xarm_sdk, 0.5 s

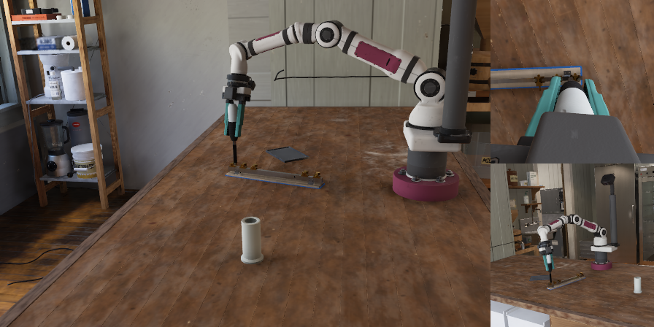R 556 -82 137, 10 24 -97, 91 -41 -1, 30. Camera 206 1356 516, 20 -93 -31, -98 -20 -4
arm.set_servo_cartesian([555.8, -82.4, 137.3, -179.7, -14.9, 65.8])
arm.set_gripper_position(320)

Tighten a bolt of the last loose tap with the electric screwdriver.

arm.set_servo_cartesian([556.1, -82.0, 135.6, -179.7, -14.9, 65.8])
arm.set_gripper_position(0)
